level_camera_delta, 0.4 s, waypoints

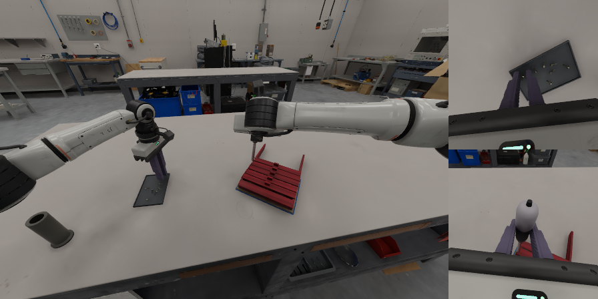R 117 260 488, 17 56 81, 98 -1 -21, 30. L -247 421 428, 0 100 0, -22 0 -98, 15. Base. Camera 449, 0 57 82, 100 0 0

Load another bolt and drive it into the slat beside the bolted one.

R500507499500500500490 L501511501500500500507 B500500500
